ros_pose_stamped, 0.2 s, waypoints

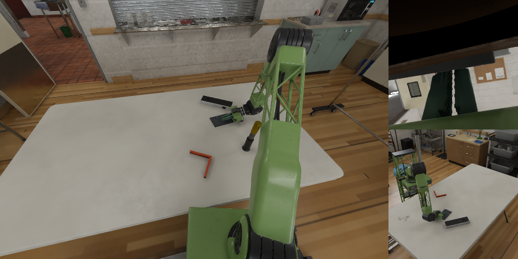R 786 32 11, -13 90 -42, -99 -14 -1, 6. Base. Head 2 48. Camera 19 197 747, 67 2 -74, 3 -100 0
pose: {position: {x: 0.7865, y: 0.0316, z: 0.0108}, orientation: {x: -0.638, y: 0.550, z: 0.407, w: 0.355}}
gripper: {position: 0.0062}
base: {forward: 0.0000, left: 0.0000, turn_left: 0.000}
head: {pan: 0.034, tilt: 0.836}

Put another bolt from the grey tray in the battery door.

pose: {position: {x: 0.7866, y: 0.0317, z: 0.0110}, orientation: {x: -0.638, y: 0.550, z: 0.405, w: 0.354}}
gripper: {position: 0.0000}
